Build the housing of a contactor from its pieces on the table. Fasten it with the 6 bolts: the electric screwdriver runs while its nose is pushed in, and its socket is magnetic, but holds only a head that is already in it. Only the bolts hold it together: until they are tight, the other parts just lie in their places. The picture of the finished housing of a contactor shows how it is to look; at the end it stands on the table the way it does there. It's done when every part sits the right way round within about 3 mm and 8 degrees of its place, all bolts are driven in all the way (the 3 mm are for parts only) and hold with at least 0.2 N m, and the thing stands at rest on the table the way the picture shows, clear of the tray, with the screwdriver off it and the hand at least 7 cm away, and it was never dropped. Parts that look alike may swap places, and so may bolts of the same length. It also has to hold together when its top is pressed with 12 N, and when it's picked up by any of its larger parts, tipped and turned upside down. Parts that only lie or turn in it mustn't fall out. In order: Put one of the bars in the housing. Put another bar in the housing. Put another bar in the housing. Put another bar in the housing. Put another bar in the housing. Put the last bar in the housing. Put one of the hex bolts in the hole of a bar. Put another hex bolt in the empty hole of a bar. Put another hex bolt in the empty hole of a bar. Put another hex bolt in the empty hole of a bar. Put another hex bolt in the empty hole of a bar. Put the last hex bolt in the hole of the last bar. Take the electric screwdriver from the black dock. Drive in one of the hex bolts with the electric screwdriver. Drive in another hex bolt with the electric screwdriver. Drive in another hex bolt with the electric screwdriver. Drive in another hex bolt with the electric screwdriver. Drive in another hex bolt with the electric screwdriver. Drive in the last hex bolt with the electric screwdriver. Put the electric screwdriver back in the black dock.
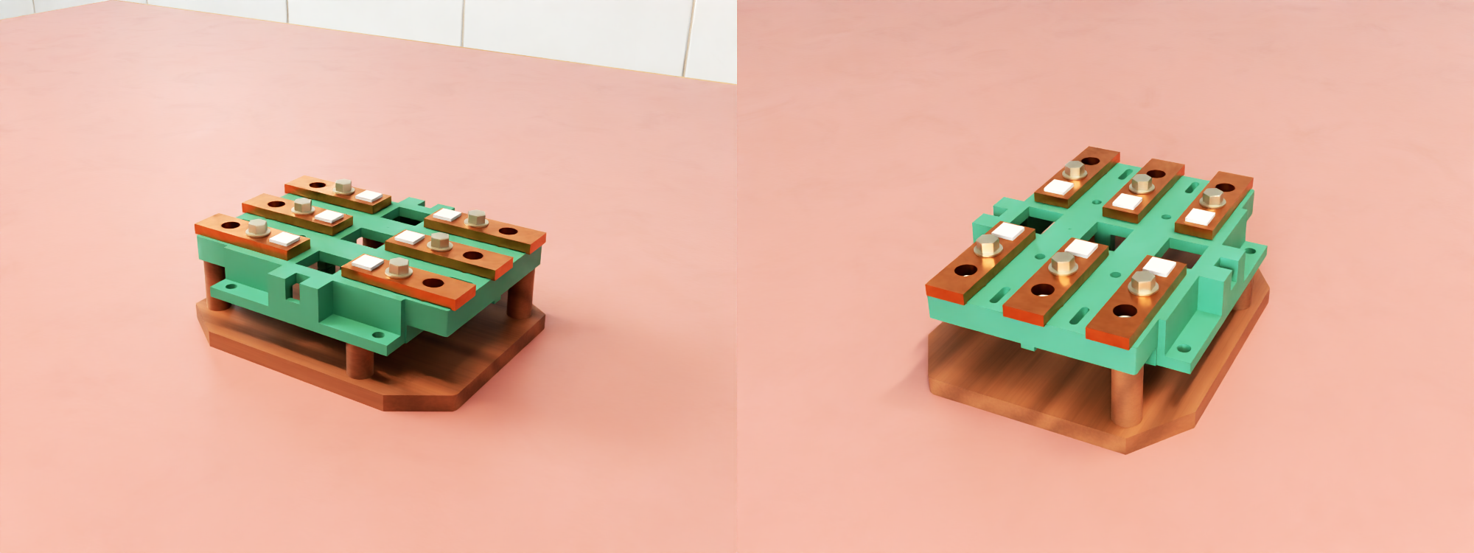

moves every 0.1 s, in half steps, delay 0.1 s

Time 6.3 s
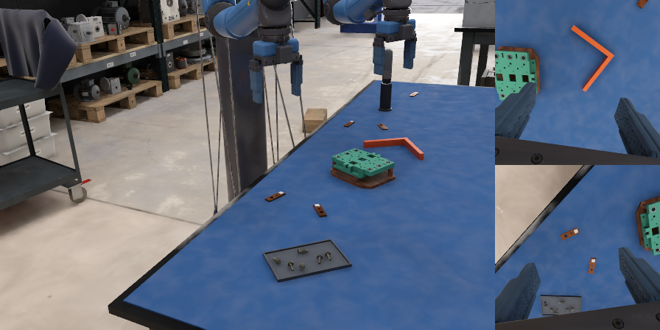C523 R514578531499600499589501546094e481541600 L595578582500600500588500548094e570544654

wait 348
B500500501
B499498508
B499496521
B498494534
B497491546
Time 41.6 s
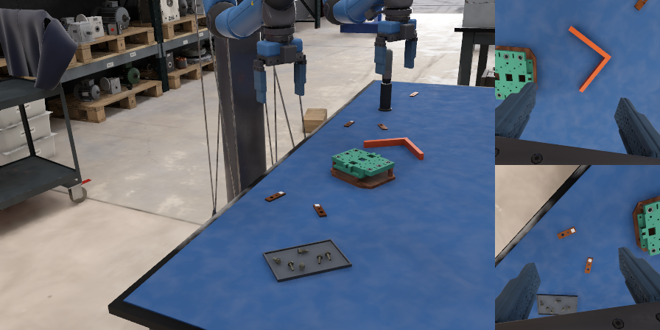C523 R519578531499600499587501550094e484541599 L598578586500600500586500552094e570544658

B496489556
B496488564
B496487569
B496486572
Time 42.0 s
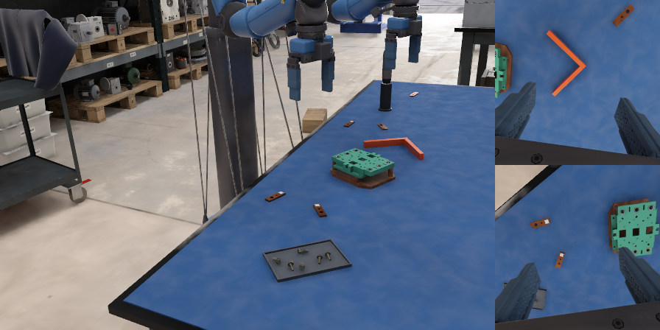C523 R537578535499600499578501562094e491541596 L606578601500600500577500564094e568544667

R500500500 B496486572
B496486569
B496487564
B496490555
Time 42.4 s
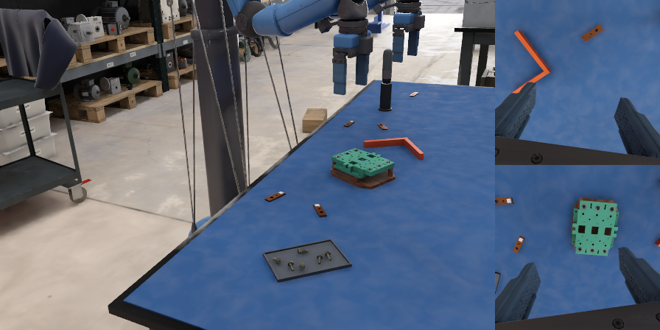C523 R561578544499600499563501578094e503541594 L614579624500600500561500579094e563544680

B497492545
B498494533
B499496520
hold
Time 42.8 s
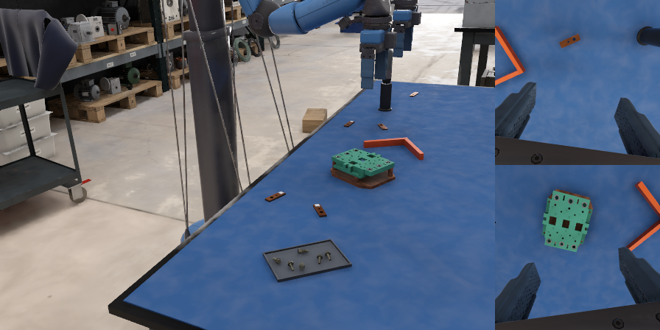C523 R576578553500600499551501586094e511541594 L617578640501600500549500587094e558544688

hold
hold
hold
hold
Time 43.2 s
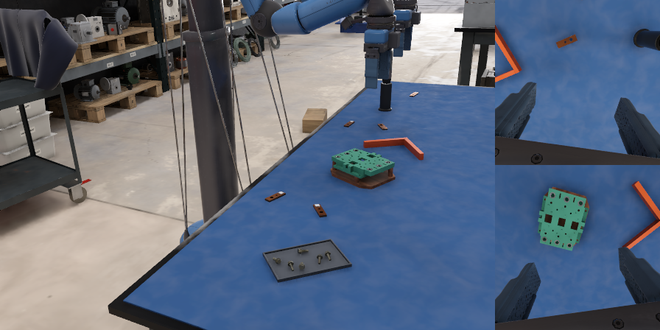C523 R577578554500600499550501587094e512541594 L617579641500600500548500588094e557544688

hold
hold
hold
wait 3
R500508500 L500508500
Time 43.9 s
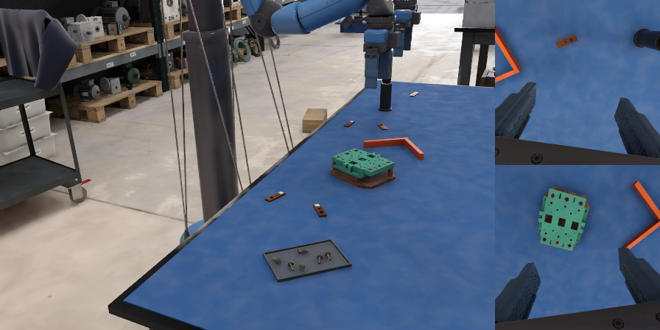C523 R577578554500600499550501587094e511541594 L617579641500600500548500588094e557544688

R500522500e500524500 L500522500e500524500
R500536500e500544500 L500538500e500544500
R500548500e502556500 L500548500e502556500
R500554500e502560500 L500554500e502560498
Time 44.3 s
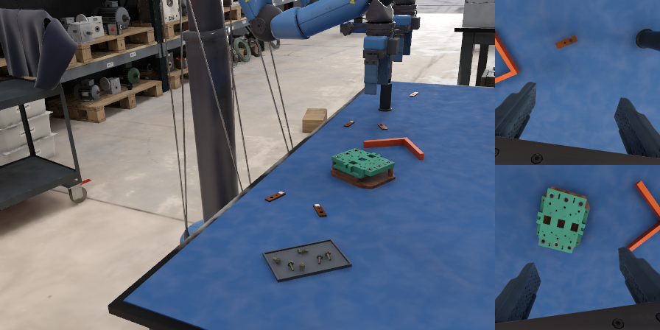C523 R577583554500600499550501587094e511545594 L617584641501600500548500588094e557548688

R500560500e502568500 L500558500e502568498
R500558500e504572498 L500558500e502572498
R500552500e504574496 L498554502e504574496
R500542500e506570496 L498544502e504570496
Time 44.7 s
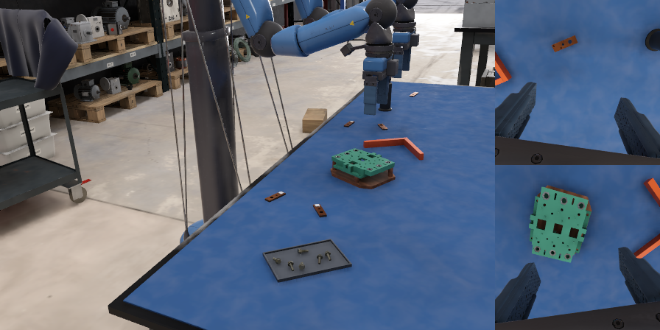C523 R577597554500600499550501587094e511556595 L617597641501600500548500588094e557558689

R500530500e506560496 L500530500e506560494
R500516500e506544496 L500516500e506544494
L500504500
hold
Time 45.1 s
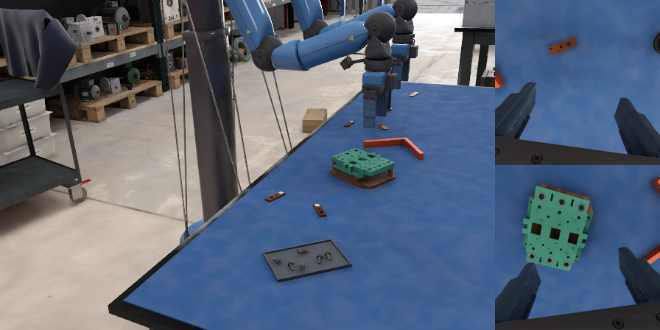C523 R577604554500600499550501587094e511566594 L617604641500600500548500588094e557569688

hold
hold
hold
E493500
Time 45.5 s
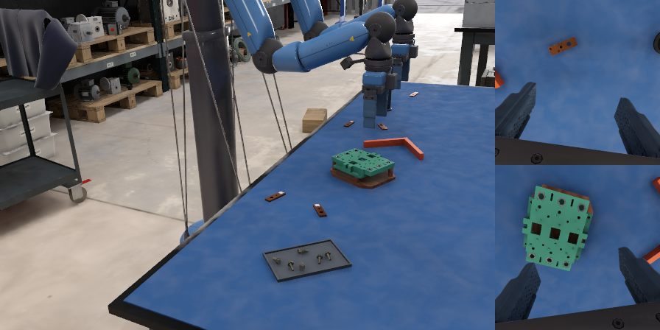C523 R577604554500600499550501587094e511566594 L617604641501600500548500588094e557569688

E470500
E439500
E411500
E398500
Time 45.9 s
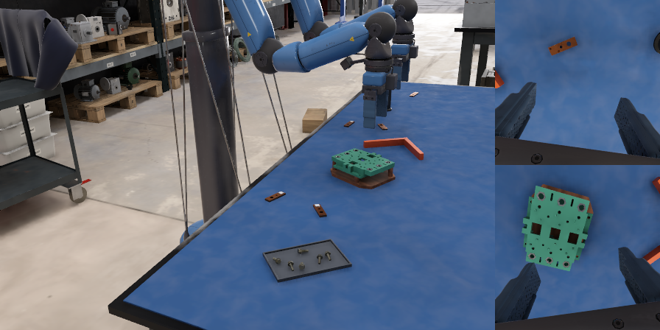C523 R577604554500600499550501587094e511566594 L617604641500600500548500588094e557569688

E405500
E432500
hold
hold
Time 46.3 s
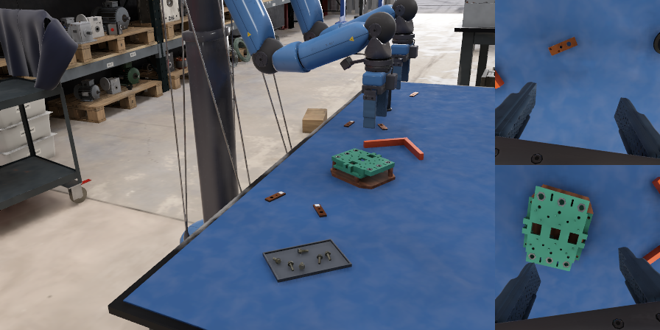C523 R577604554500600499550501587094e511566594 L617604641501600500548500588094e557569688

hold
hold
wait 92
R497500499500498500497
R490502494499494498507
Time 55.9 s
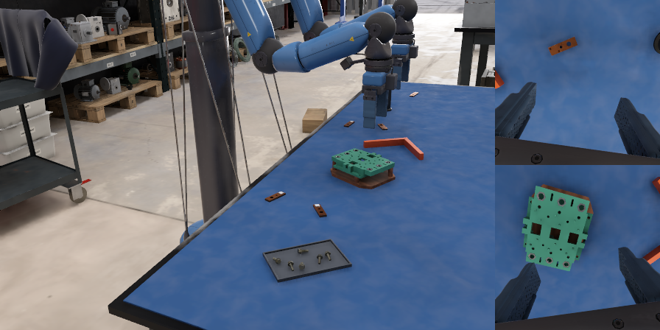C523 R577604554500600499550501587094e511566594 L617604641501600500548500588094e557569688

R477504488496488497490
R459506480495478496500
R443506472493468495482
R430506469489460492500
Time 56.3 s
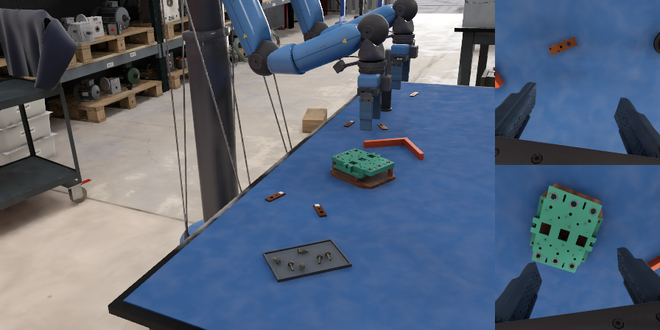C523 R570605550503600496538502593091e504569596 L617604641500600500548500588094e557569688

R420508464487454493471
R414504461486452496500
R414500457485452497487
R416502457484454500500
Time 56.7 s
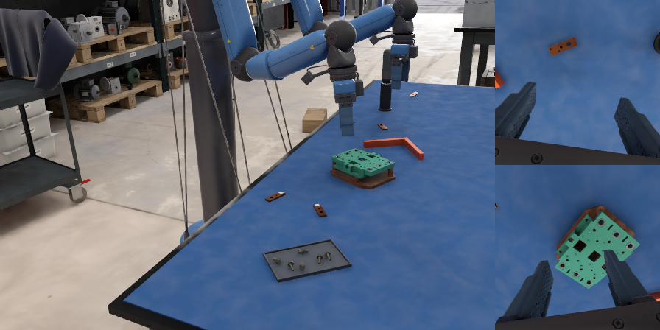C523 R552606542510599489504511599055e491573602 L617604641500600500548500588094e557569688

R418504457484456504490
R417506455485456506500
R418510457486458508494
R423524461492462509500
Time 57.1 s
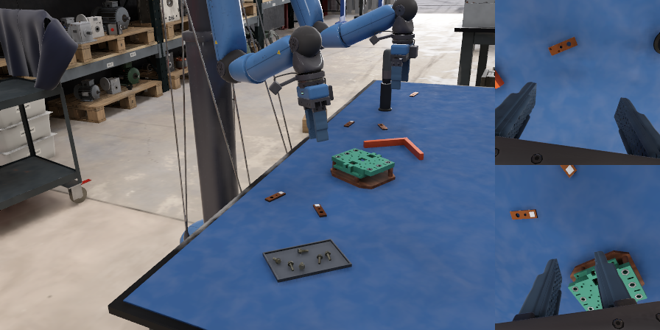C523 R535607534512598483474520594041e485574605 L617604641500600500548500588094e557569688

R430540469500468512500
R440558474506472515500
R447572479511474515500
R455574482516476512500
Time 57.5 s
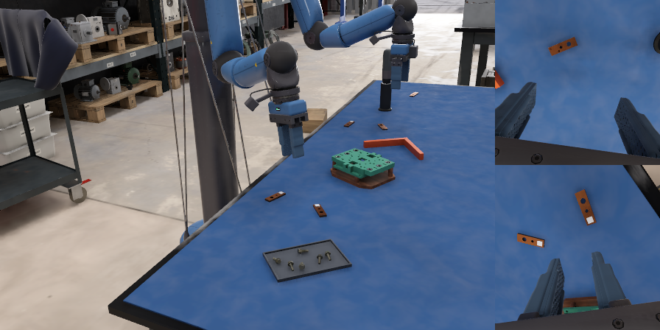C523 R518618526508599487446515583035e483574604 L617604641501600500548500588094e557569688

R463568484516480512497
R471556489512486509500
R476544495509490504500
R487528498504494503500
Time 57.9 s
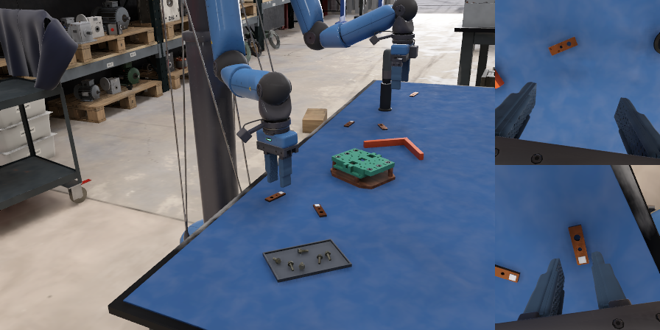C523 R510632523502600499434502575035e484573598 L617604641501600500548500588094e557569688

R496516500501498502500
hold
hold
hold
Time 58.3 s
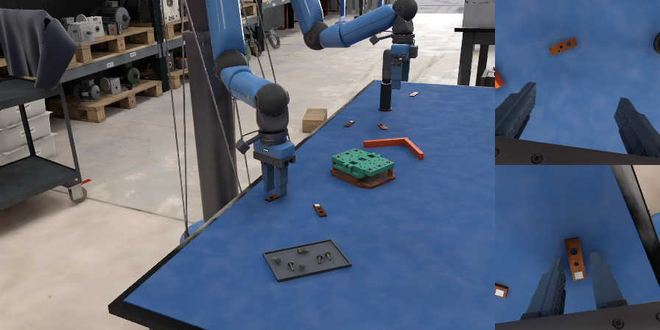C523 R509635522501600500433501574032e484573597 L617604641501600500548500588094e557569688

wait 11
R499502498
R498508497
R497512495
R498512497
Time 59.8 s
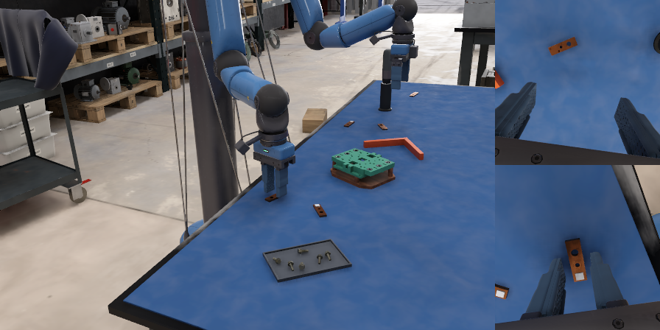C523 R509636522501600500433501574032e484573597 L617604641501600500548500588094e557569688

R500508500500500500468
R501504502
R501502502
hold
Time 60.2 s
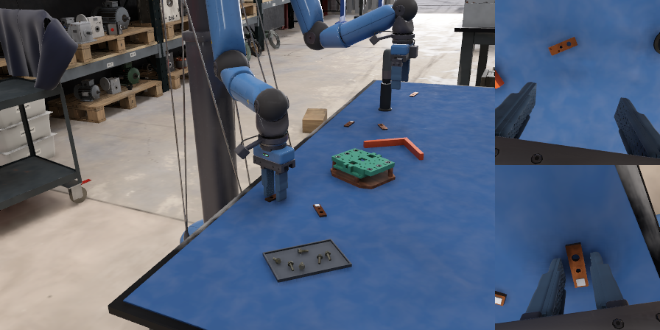C523 R508638522501600500433501574032e485573597 L617604641501600500548500588094e557569688

hold
R500500500
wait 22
R500498500
R500492500498500501500
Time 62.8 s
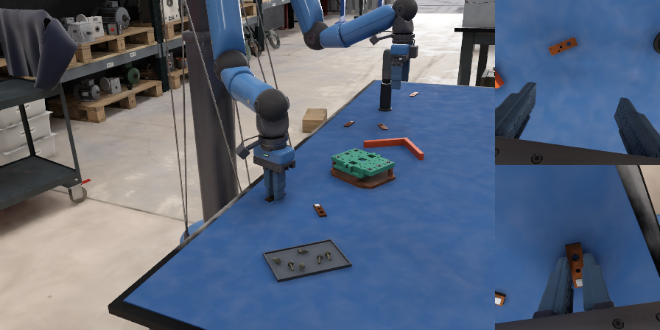C523 R509638522501600500433501574016e485573597 L617604641501600500548500588094e557569688

R502478499493502499500
R507460501485504497500
R513444502475504496500
R518430504466506496500
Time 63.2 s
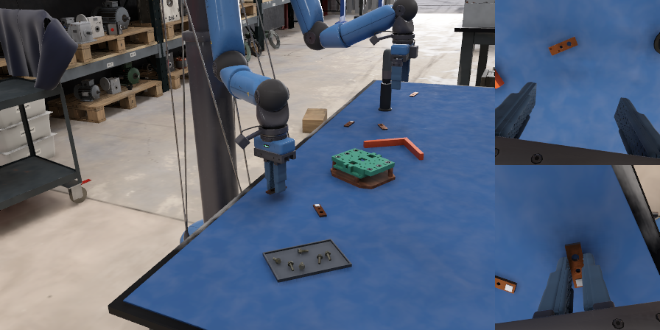C523 R510630522502599488435511575016e483574603 L617604641500600500548500588094e557569688

R527424508459508493500
R539426512455510489500
R553438521453512485500
R562452529453510481500
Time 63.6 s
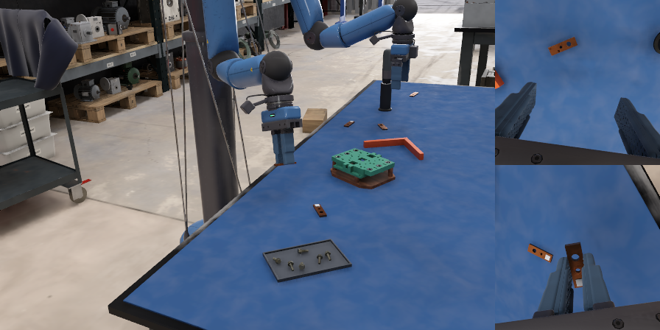C523 R519615525507589456443540572016e477575618 L617604641500600500548500588094e557569688

R571462536454506475500
R578472541456504470500
R576480542461500467500
R568484535469496469500
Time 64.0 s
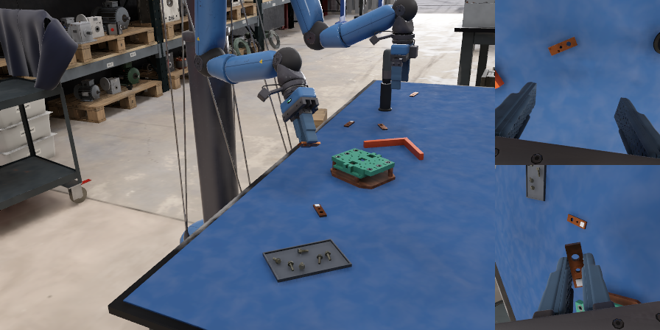C523 R533608532519570431455569557016e468573627 L617604641500600500548500588094e557569688

R554484522477496476500
R537486516486496483500
R519492510491496489500
R507496505
